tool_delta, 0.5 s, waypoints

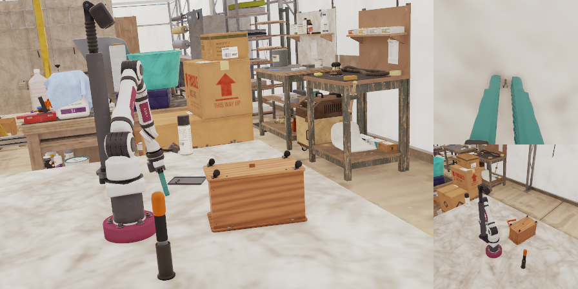R -247 595 1823, 17 99 4, 27 0 -96, 13. Camera 608, -2 22 97, 100 8 0

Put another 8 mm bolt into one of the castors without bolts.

R502501491500507500507
